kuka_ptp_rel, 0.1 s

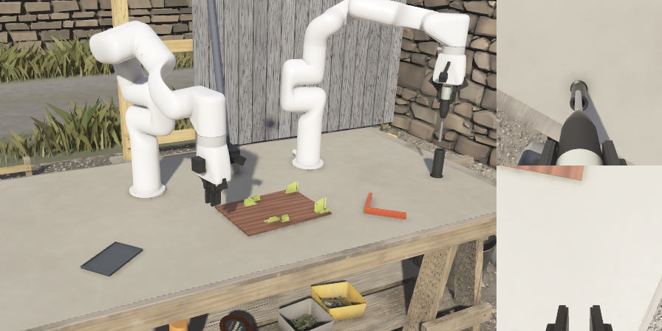R joints -57 17 69 119 -18 57 -84, 540 -269 170, 0 0 -100, 97 25 0, 16. L joints 17 4 -66 100 4 79 -108, 391 686 321, 0 -1 -100, -84 -54 1, 34. Camera 1772 -748 765, -84 40 -36, 43 91 1

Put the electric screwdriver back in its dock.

L: PTP_REL {A1 -1.44, A2 0.99, A3 -0.15, A4 0.05, A5 0.84, A6 -0.55, A7 -2.29}
L: GRIP(19.9)
